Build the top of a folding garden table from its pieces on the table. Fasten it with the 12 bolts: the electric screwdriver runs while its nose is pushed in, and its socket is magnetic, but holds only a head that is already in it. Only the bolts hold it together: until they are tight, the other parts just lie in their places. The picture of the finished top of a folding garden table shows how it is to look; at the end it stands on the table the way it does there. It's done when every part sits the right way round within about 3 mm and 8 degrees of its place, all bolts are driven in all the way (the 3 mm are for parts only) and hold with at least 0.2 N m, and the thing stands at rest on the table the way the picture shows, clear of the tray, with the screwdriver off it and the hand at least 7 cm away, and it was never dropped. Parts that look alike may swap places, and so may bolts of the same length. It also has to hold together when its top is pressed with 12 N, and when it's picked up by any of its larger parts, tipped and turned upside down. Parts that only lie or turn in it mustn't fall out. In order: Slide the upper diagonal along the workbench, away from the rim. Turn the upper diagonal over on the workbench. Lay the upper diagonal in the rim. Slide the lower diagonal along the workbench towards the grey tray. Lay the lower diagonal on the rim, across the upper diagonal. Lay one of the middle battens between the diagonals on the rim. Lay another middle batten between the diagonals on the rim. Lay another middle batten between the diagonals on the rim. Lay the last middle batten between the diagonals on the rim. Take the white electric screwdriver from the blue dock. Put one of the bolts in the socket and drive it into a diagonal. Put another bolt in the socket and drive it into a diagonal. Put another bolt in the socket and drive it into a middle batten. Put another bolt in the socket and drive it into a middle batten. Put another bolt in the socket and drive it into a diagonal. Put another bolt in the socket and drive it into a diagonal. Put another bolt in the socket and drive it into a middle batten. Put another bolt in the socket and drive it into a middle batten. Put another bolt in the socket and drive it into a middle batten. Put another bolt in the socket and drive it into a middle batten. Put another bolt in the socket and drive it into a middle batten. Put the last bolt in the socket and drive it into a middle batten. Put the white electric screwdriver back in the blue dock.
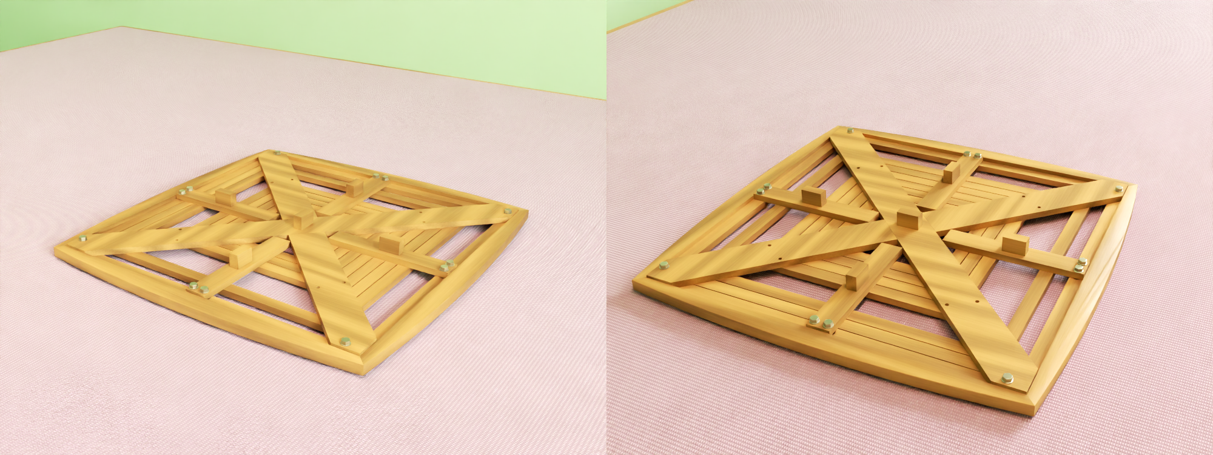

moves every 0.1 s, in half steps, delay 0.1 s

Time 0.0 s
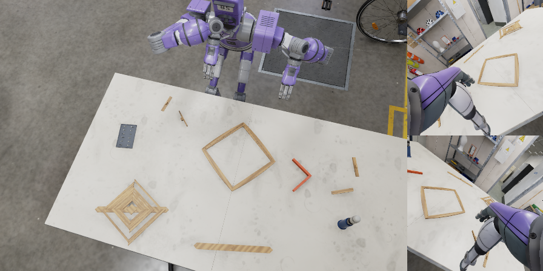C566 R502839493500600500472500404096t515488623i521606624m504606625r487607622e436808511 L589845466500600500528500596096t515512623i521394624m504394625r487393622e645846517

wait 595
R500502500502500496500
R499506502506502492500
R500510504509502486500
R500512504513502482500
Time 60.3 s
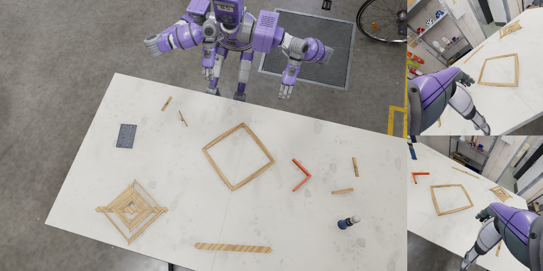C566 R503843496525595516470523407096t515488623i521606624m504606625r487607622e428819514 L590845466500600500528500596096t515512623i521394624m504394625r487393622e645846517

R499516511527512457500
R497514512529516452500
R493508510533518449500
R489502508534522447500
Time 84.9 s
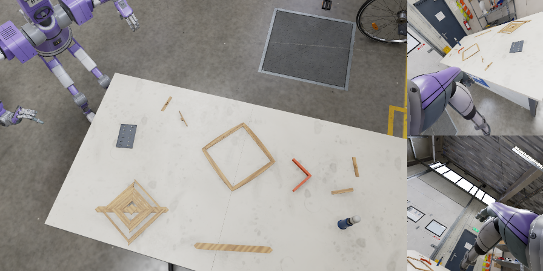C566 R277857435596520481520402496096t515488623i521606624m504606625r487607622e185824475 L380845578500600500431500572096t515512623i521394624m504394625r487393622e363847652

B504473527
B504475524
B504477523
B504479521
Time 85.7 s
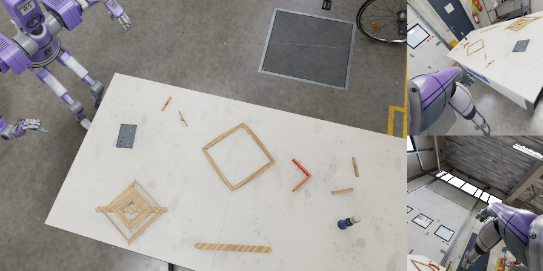C566 R286857423598520493520402499096t515488623i521606624m504606625r487607622e189824452 L369845579500600500422500563096t515512623i521394624m504394625r487393622e344847649

B502488512
B502490510
B501493507
B501495505
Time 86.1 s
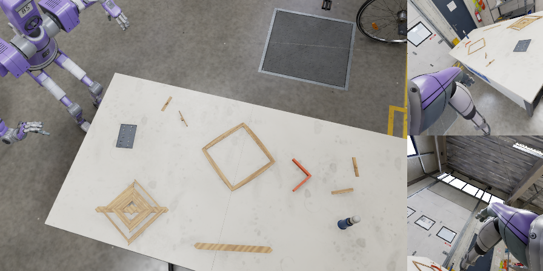C566 R288857420598520496520402500096t515488623i521606624m504606625r487607622e190824447 L367845578500600500420500560096t515512623i521394624m504394625r487393622e340847648

B500497503
B500498502
B502497500
B505493500
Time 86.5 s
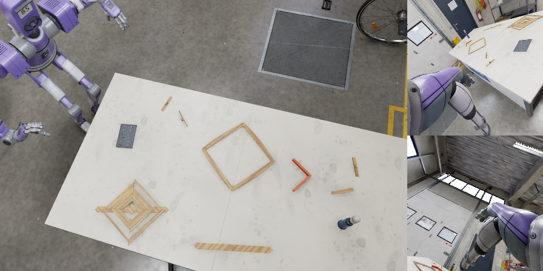C566 R289857419598520497520402500096t515488623i521606624m504606625r487607622e190824445 L366845578500600500419500559096t515512623i521394624m504394625r487393622e338846648

B509487500
B513482500
B516477499
B519473499
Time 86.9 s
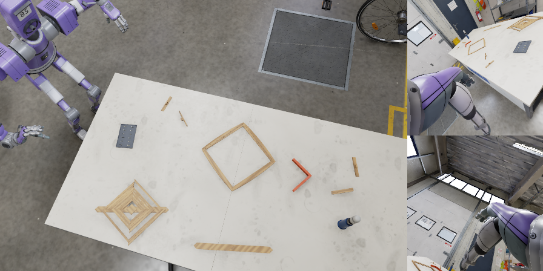C566 R288857414598520497520402500096t515488623i521606624m504606625r487607622e190824440 L366845573500600500419500559096t515512623i521394624m504394625r487393622e338847643

B521469500
B523467500
B525465500
B526463499
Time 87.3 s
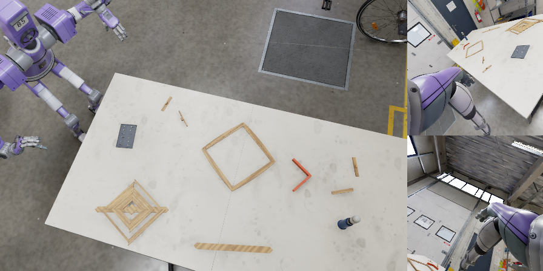C566 R288857396598520497520402500096t515488623i521606624m504606625r487607622e189824421 L365845555500600500420500559096t515512623i521394624m504394625r487393622e338847623

B527461499
B527461500
B527461500
B526463500
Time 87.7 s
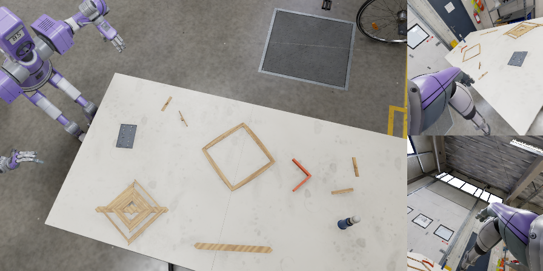C566 R287857379598520497520402500096t515488623i521606624m504606625r487607622e189824406 L365845538500600500420500560096t515512623i521394624m504394625r487393622e337847608

B525465499
B523467499
B520471500
B518475500
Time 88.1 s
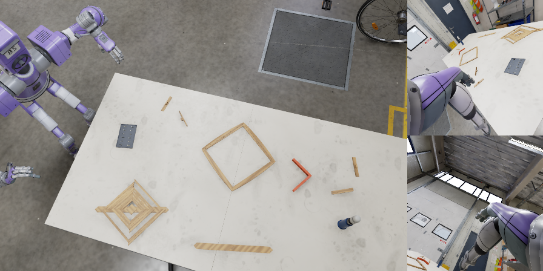C566 R286857359598520497520402500096t515488623i521606624m504606625r487607622e188824384 L364845517500600500420500560096t515512623i521394624m504394625r487393622e337846586

B515478500
B512483499
B508488500
B505494500
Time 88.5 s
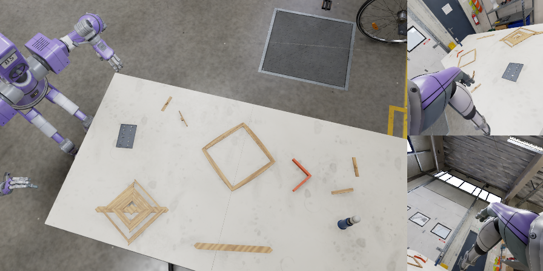C566 R286857348598520497520402500096t515488623i521606624m504606625r487607622e188824375 L364845507500600500420500560096t515512623i521394624m504394625r487393622e337846577

hold
hold
hold
hold
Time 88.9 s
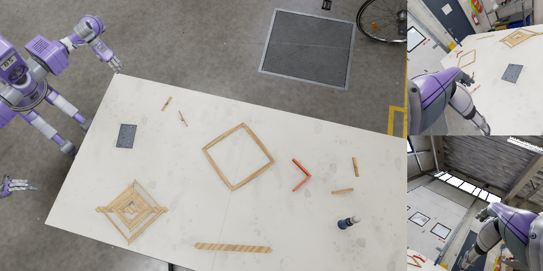C566 R286857348598520497520402500096t515488623i521606624m504606625r487607622e188824374 L364845506500600500420500560096t515512623i521394624m504394625r487393622e337846576

hold
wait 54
Lt504487503i501499500m500510500r500503501
Lt511460503i504498499m501542491r500525501
Lt515429488i506496498m501563462r502561481
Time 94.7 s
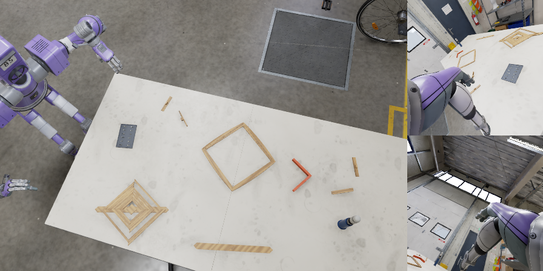C566 R286857348598520497520402500096t515488623i521606624m504606625r487607622e188824374 L364845506500600500420500560096t516510624i521394624m504396625r487394622e337846576

Lt513431477i506496498m501553447r503565449
Lt507453474m501524451r501540441
Lt503475479m500505477r501510457
Lt501489489m500501493
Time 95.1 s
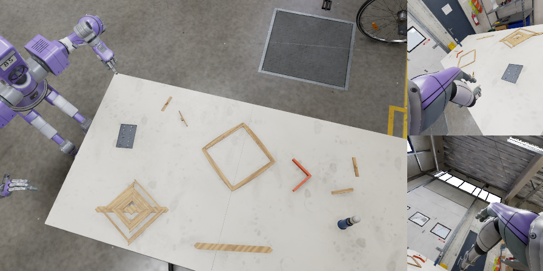C566 R286857348598520497520402500096t515488623i521606624m504606625r487607622e188824374 L364845506500600500420500560000t532431604i528395624m505461571r490464569e337846576

Lm500499495r500499494
Lt500497497
Lt500498498
Lt500499498
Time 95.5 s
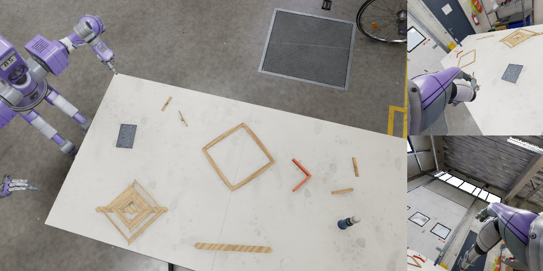C566 R286857348598520497520402500096t515488623i521606624m504606625r487607622e188824374 L364845506500600500420500560000t532423597i528395624m505460565r490462559e337846576

hold
hold
Le509510491
Le514518485
Le516520481
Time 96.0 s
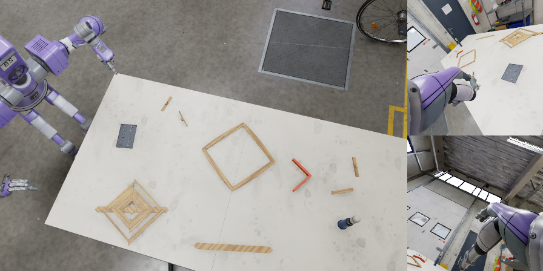C566 R286857348598520497520402500096t515488623i521606624m504606625r487607622e188824374 L364845506500600500420500560000t532422595i528395624m506460564r490462559e338848575

Le516520481
Le517522477
Le518522475
L501508483
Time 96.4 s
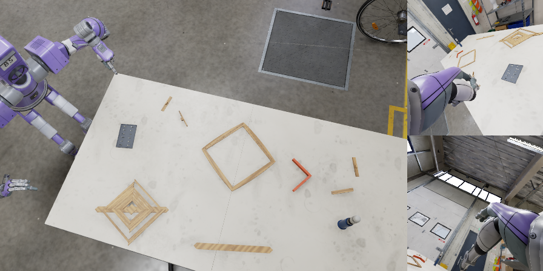C566 R286857348598520497520402500096t515488623i521606624m504606625r487607622e188824374 L364845506500600500420500560000t532422595i528395624m506460564r490462559e342853570

L506518461499502497500
L509520449499504497500
L510520447497504496500
L510520447
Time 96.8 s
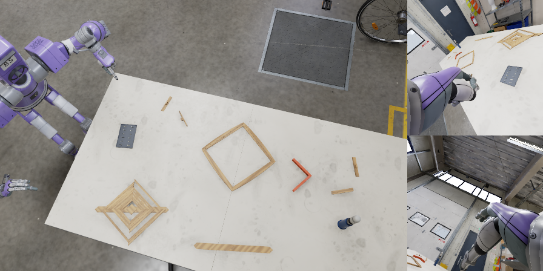C566 R286857347598520497520402500096t515488623i521606624m504606625r487607622e188824374 L365848498501600500421501561000t532422595i528395624m506460564r490462559e342850570

L508522446496504498500e492436516
L506518454496504498500
L506514463e512486488
L506512465496502498500e525516474
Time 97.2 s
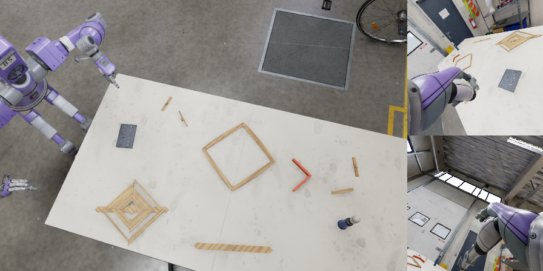C566 R286857347598520497520402500096t515488623i521606624m504606625r487607622e188824374 L367853489503600499422503563000t532422595i528395624m506460564r490462559e341838573

L507512466
L507512468499502497500
L506512469
L506518461498502499500
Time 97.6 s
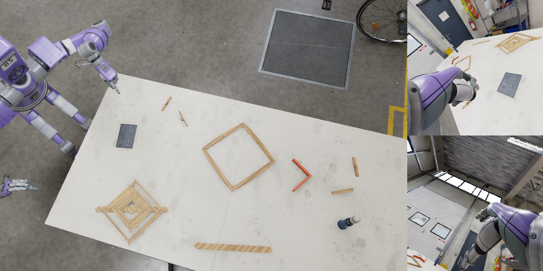C566 R286857348598520497520402500096t515488623i521606624m504606625r487607622e188824374 L368855482504600498423504564000t532422595i528395624m506460564r490462559e347843566

L509528435497504496500
L514540411495506496500
L515544399495508496500
L516546397495506496500
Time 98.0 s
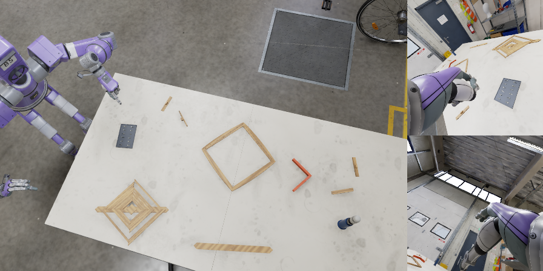C566 R286857347598520497520402500096t515488623i521606624m504606625r487607622e188824374 L371863465505600495426507567000t532422595i528395624m506460564r490462559e356855548

L517546395496506494500
L519546394496506494500
L520546392494506495500
L520546392494506495500
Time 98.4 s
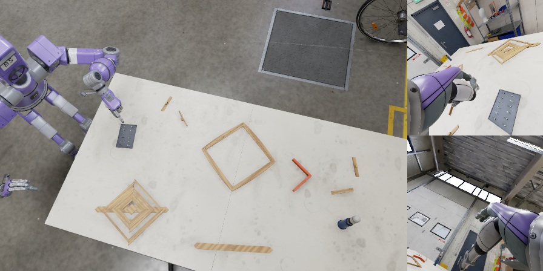C566 R286857347598520497520402500096t515488623i521606624m504606625r487607622e188824374 L375872442508599492429511569000t532422595i528395624m506460564r490462559e359863529

L519544396494506495500
L518544398494506495500
L518546398494508495500
L518548398495508496500
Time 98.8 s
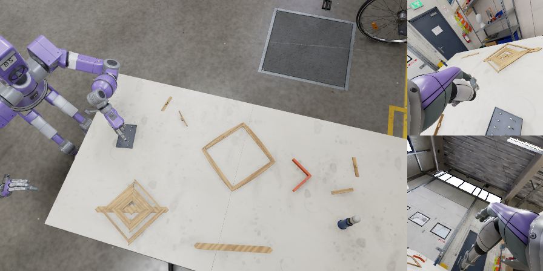C566 R286857348598520497520402500096t515488623i521606624m504606625r487607622e188824374 L378881420510599489433515572000t532422595i528395624m506460564r490462559e358869513

L520548397494506495500e486510427
L520548397494506495500
L520546399494506495500
L519546400494506495500
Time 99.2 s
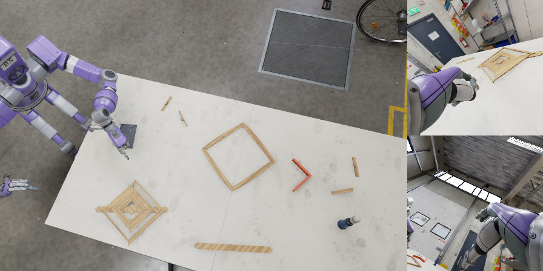C566 R286857347598520497520402500096t515488623i521606624m504606625r487607622e188824374 L382890401512598486436519575000t532422595i528395624m506460564r490462559e355870500

L520546399494506495500
L522548407494506495500
L518562425
L513570449495502497500
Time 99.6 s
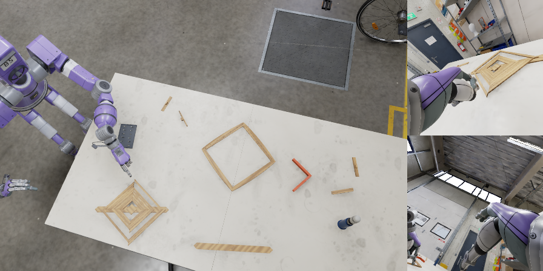C566 R286857347598520497520402500096t515488623i521606624m504606625r487607622e188824374 L386902379514597483441522577000t532422595i528395624m506460564r490462559e347869479

L507566477
L506552496
L505532504
hold
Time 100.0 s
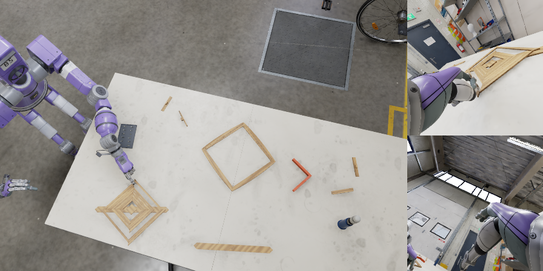C566 R286857348598520497520402500096t515488623i521606624m504606625r487607622e188824374 L387912376515597481441524577000t532422595i528395624m506460564r490462559e343871476

L500500500
hold
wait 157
L504504497
L509516491
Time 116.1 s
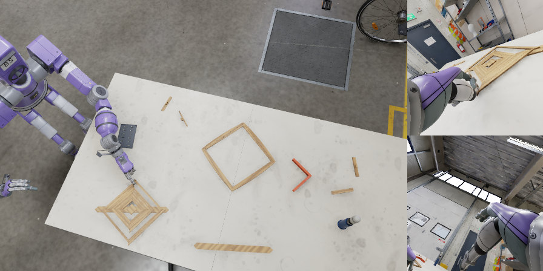C566 R286857348598520497520402500096t515488623i521606624m504606625r487607622e188824374 L387912376515597481441524577000t532422595i528395624m506460564r490462559e343872476

L512524488
L509518491
hold
hold
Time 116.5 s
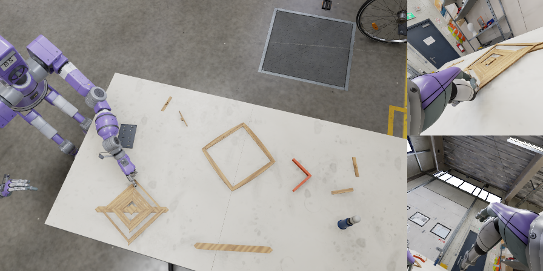C566 R286857347598520497520402500096t515488623i521606624m504606625r487607622e188824374 L388916374515597481441524577000t532422595i528395624m506460564r490462559e341871473

hold
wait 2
L500502500
L501506498
L501510498
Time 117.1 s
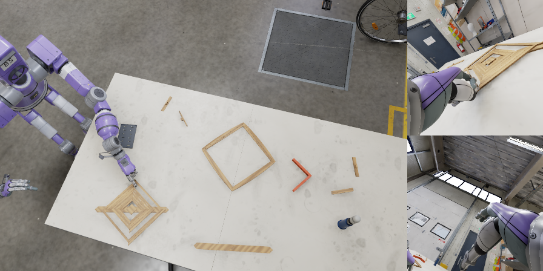C566 R286857348598520497520402500096t515488623i521606624m504606625r487607622e188824374 L389916374515597481441524577000t532422595i528395624m506460564r490462559e341871473

L501510498
L500510500
L500510500
L500510500
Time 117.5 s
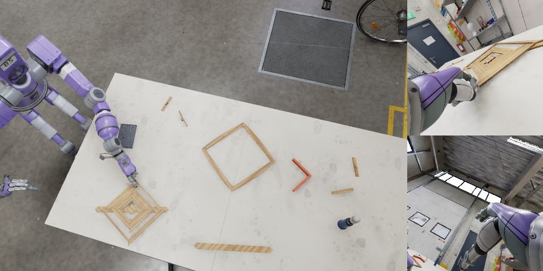C566 R286857348598520497520402500096t515488623i521606624m504606625r487607622e188824374 L389919374515597481441524577000t532422595i528395624m506460564r490462559e340871472

L498508499
L500506500
L500504500
hold
